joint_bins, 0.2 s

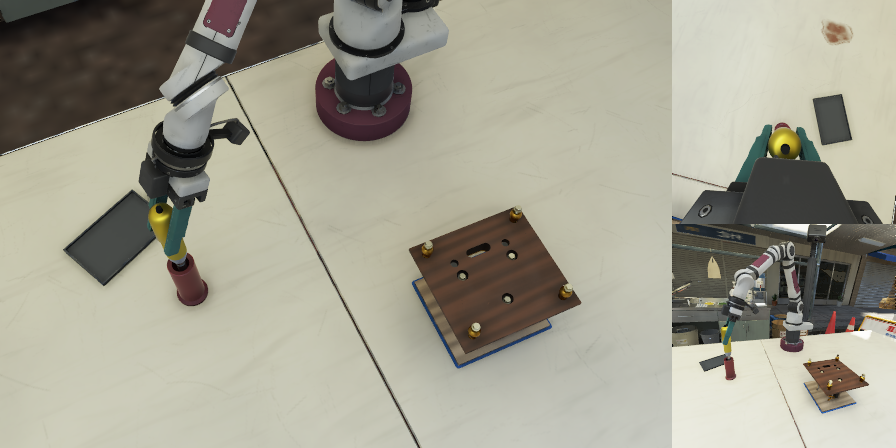R joints 57 21 105 -25 40 23, 221 -408 195, 7 -37 -93, -98 -18 0, 34. Camera 719 -395 1005, -45 21 -87, 43 90 0

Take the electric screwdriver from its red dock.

128 127 127 128 131 126 1
